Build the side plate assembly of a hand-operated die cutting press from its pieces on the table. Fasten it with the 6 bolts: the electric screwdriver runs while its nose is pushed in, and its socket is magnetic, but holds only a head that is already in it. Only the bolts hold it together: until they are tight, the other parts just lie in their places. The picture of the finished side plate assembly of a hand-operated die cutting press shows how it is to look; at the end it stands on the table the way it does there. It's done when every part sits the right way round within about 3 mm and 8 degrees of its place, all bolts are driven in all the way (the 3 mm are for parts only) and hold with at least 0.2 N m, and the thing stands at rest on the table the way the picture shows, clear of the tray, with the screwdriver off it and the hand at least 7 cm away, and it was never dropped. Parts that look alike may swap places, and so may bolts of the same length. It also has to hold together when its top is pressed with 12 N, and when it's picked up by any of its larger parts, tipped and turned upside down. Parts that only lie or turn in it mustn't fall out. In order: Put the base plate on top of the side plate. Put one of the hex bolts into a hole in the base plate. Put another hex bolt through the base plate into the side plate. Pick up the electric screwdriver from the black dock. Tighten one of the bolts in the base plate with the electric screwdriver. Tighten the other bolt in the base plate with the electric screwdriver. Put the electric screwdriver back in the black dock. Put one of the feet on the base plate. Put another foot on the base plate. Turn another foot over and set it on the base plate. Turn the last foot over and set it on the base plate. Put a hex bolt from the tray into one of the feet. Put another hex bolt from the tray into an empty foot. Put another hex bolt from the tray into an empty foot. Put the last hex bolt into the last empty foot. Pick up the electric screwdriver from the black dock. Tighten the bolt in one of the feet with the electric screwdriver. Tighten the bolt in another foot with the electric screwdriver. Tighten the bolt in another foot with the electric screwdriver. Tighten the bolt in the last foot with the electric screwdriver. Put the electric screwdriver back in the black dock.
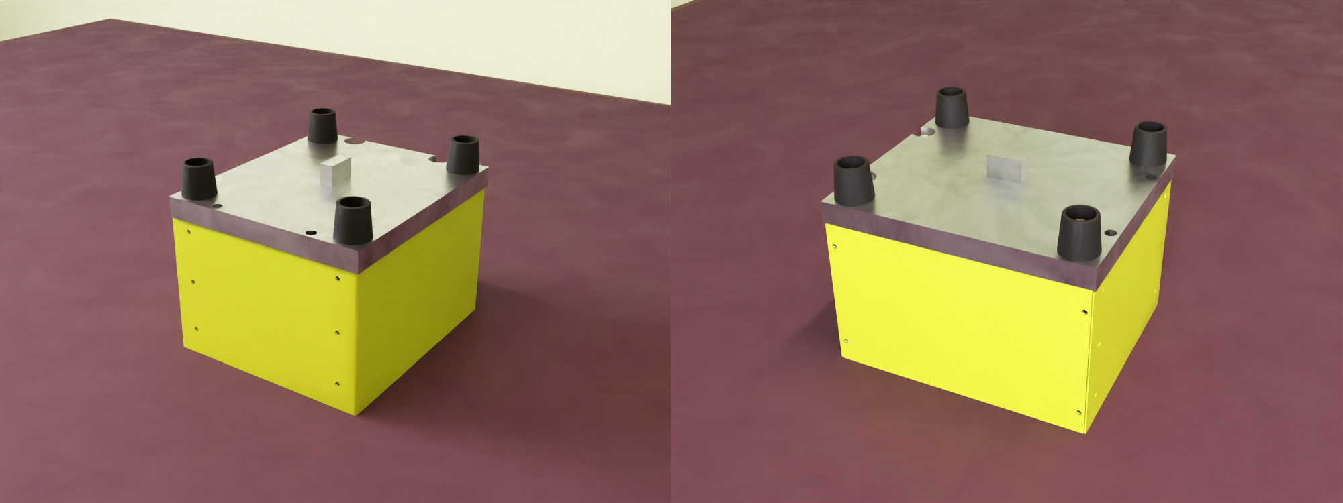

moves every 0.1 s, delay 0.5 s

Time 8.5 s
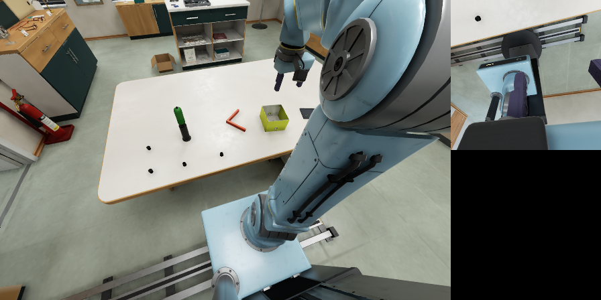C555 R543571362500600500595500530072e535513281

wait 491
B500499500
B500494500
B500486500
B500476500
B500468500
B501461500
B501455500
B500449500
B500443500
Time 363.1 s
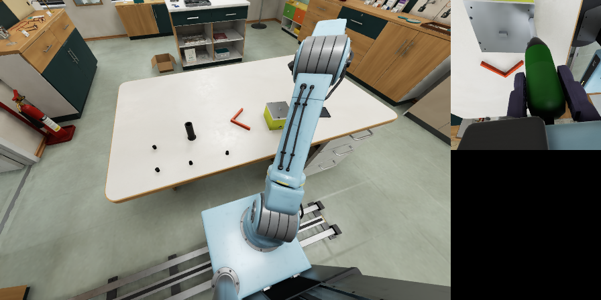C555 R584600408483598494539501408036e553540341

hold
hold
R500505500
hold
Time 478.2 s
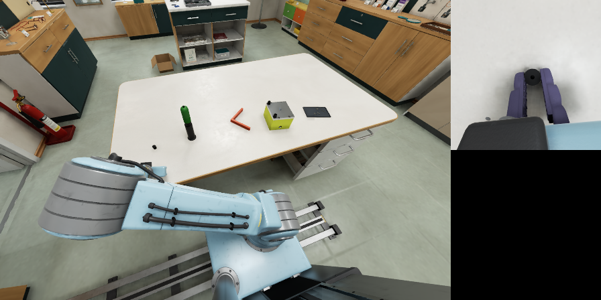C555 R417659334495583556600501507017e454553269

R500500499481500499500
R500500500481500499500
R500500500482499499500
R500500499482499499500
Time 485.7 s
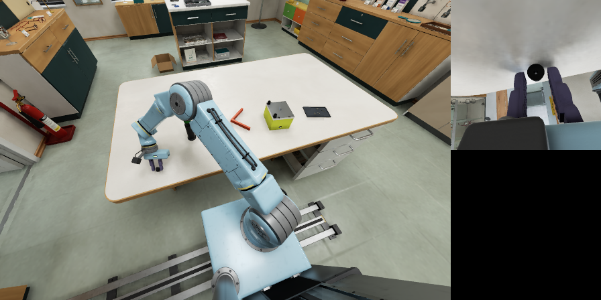C555 R416658334503587450600500506026e475565340

R500500500518501501500
R500500500518500501500
R500500500518500501500
R500500501518501500500
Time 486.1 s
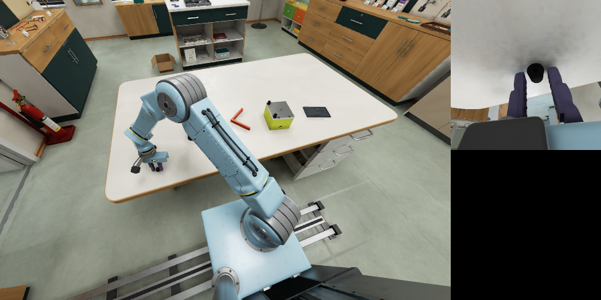C555 R416659334501597475600500505026e473555329

R500500500518501500500
R500500500518501501500
R500500501518501501500
R500500500519500500500
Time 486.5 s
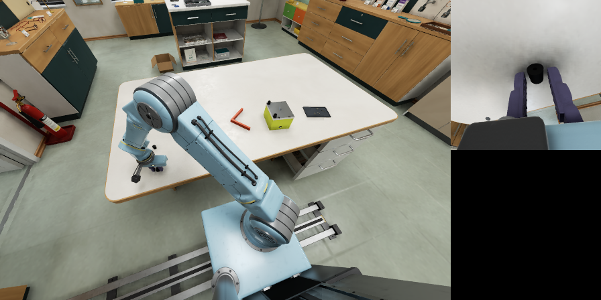C555 R416659334499600502600501505026e469549315

R499501500519500500500
R499500500517501501500
R500501500514501500500
R500501500510500500500
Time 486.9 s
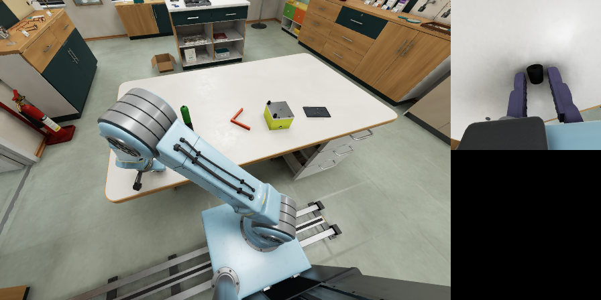C555 R416659335498596529600501504026e463547298

hold
hold
hold
hold
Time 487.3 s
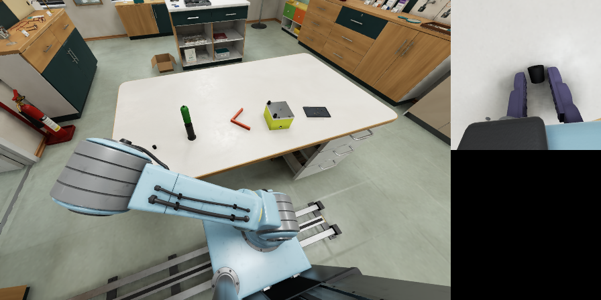C555 R416659335498585552600501503026e456551276

hold
hold
hold
hold
hold
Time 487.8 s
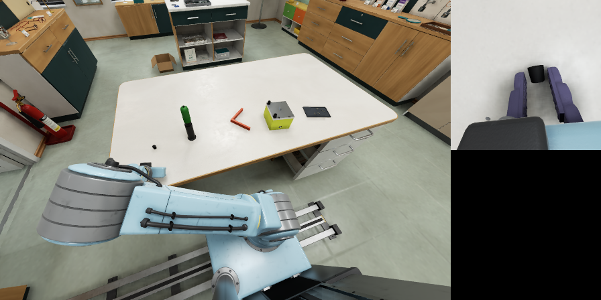C555 R416659335498582557600501503026e453555267

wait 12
R501499500
R502499500500501500500
R503500501500501500474
hold
hold
hold
hold
hold
hold
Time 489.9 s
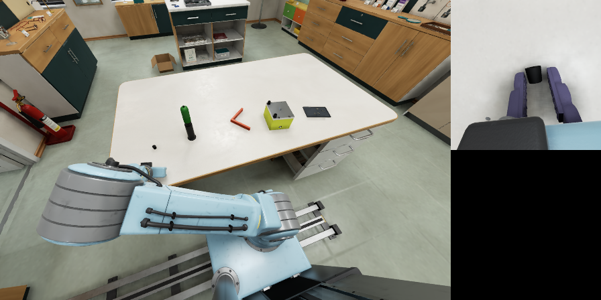C555 R417659335498582557600501502019e453554267

hold
hold
hold
hold
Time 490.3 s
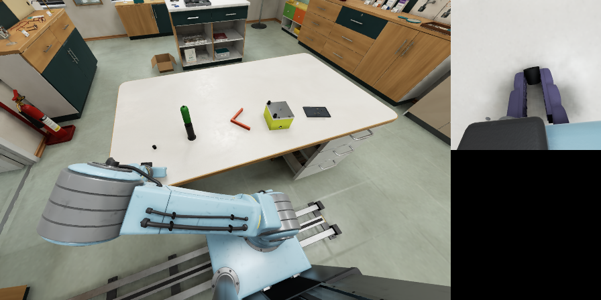C555 R417659335498582557600501502017e453554267

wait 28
R501497500
R503490501
R509484504499501500500
R523483509498502500500e517478514
R536485514496504500500
R545486518492506500500
R548489520489508500500
R548491521488511500500
R545492520487512501500
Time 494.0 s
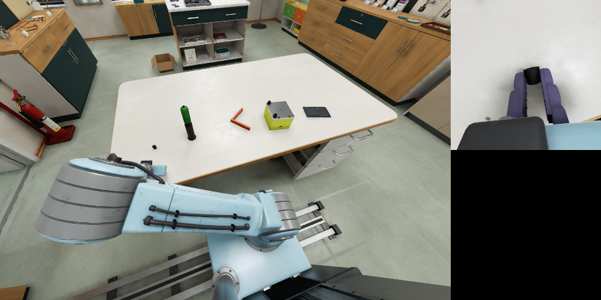C555 R419655336498582557600501502017e456551269

R543493519486512502500
R541493518487512502500
R541493517487512503500
R539494516487511504500
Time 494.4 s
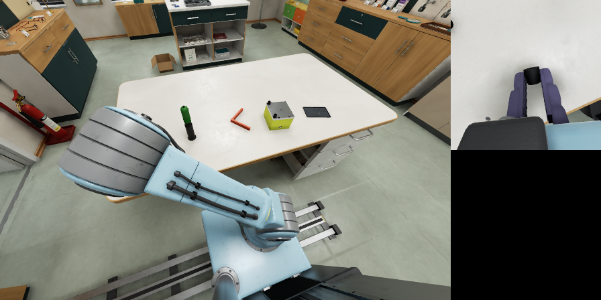C555 R437649343503588548600501493017e467539281

R539493517488511504500
R539491517488511504500
R541491518488511505500
R543493520488511506500
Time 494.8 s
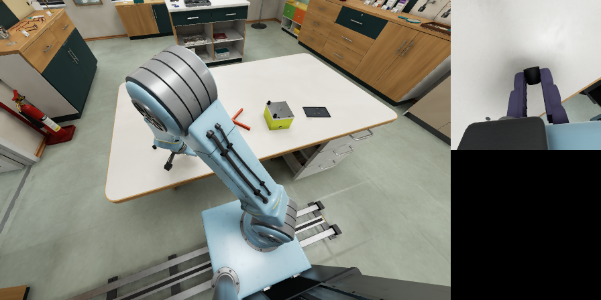C555 R456646351508595529597500475017e484531300

R544494520488512506500
R543494519488512507500
R543493518488512508500
R544493518489513508500
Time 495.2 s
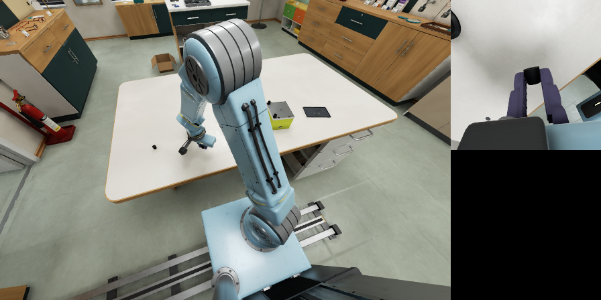C555 R474643359505599509591500459017e501527313

R544492519489513508500
R543492519490512509500
R543493519490512510500
R543493518490513510500
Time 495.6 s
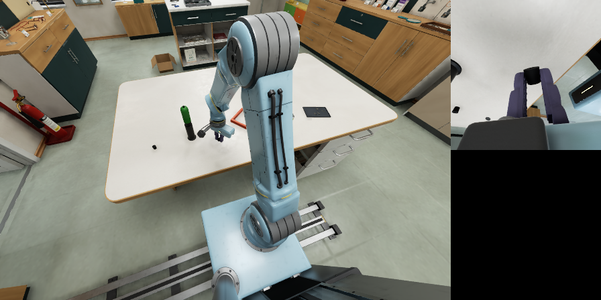C555 R493639367495599491582499443017e516527322

R543494518491513511500
R544494519492512511500
R545494519492512511500
R546493519493513512500
